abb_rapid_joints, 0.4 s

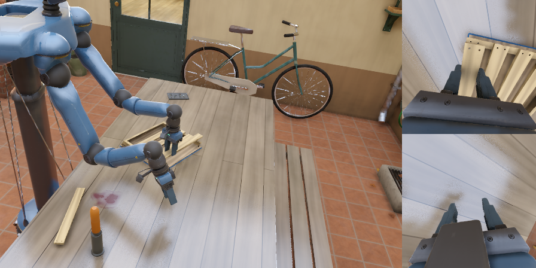R joints 30 22 100 0 -98 -52, 556 -491 113, 35 -20 -91, 31 -90 31, 56. L joints -36 46 59 1 -105 84, 563 -142 95, -1 -1 -100, -73 68 0, 34. Torso joints 598. Base. Camera 480 -1478 1065, 14 83 -54, 99 -9 12
T_ROB_R: MoveAbsJ [30.2,22.1,99.9,0.3,-98.2,-51.7], vmax, fine, tool0;
T_ROB_R: g_MoveTo 56.2;
T_ROB_L: MoveAbsJ [-36.1,45.7,58.8,1.2,-104.7,83.6], vmax, fine, tool0;
T_ROB_L: g_MoveTo 34.2;
Set_torso [597.9];
Set_base [0.0,0.0,0.0];

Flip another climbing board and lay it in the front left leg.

T_ROB_R: MoveAbsJ [30.0,22.1,100.0,0.2,-98.0,-51.5], vmax, fine, tool0;
T_ROB_L: MoveAbsJ [-36.2,44.9,57.3,0.0,-102.3,82.4], vmax, fine, tool0;
T_ROB_L: g_MoveTo 24.3;
